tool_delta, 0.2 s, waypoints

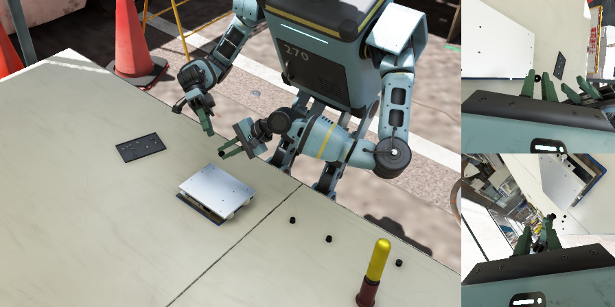R -64 971 1191, 29 29 -91, 33 87 38, 29. L -15 1008 1129, -79 62 4, -47 -64 60, 15. Base. Camera 1136, 0 67 74, 100 0 0

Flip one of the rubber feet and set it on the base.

R501500499500500500499 L492504518513494537495
